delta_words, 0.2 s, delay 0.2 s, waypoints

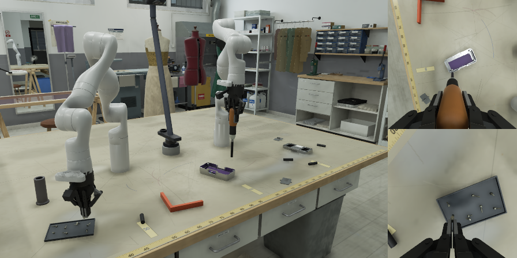R -358 529 913, 1 100 4, -99 0 14, 2. L 176 312 1343, -4 100 -2, -47 0 89, 36. Camera 599, 0 27 96, 100 0 0

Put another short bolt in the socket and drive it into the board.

R right 39 away 51 ccw 31 close 2 L up 1 tipright 1 close 16
